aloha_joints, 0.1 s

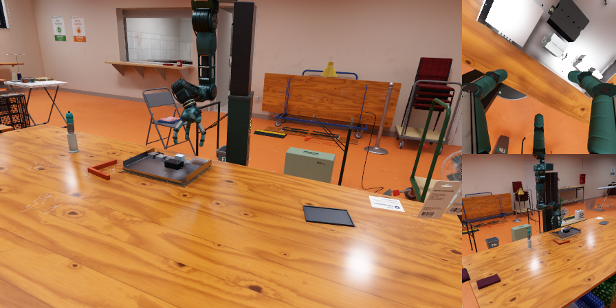R joints -75 -12 119 36 -103 92, 96 247 95, 11 8 -99, 98 -18 10, 112, tips 0 -67 152, 54 31 153, -54 31 152. Torso joints 753. Base. Camera -261 1491 494, 11 -94 -34, -99 -14 5
[-1.304, -0.209, 2.082, 0.622, -1.789, 1.612, 0.75, 0.000, -0.067, 0.152, 0.054, 0.031, 0.153, -0.054, 0.031, 0.152, 0.753, 0.000, 0.000, 0.000]

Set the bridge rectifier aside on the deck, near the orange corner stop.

[-1.303, -0.223, 2.112, 0.565, -1.889, 1.316, 0.70, 0.000, -0.060, 0.152, 0.051, 0.030, 0.153, -0.051, 0.029, 0.152, 0.753, 0.000, 0.000, 0.000]
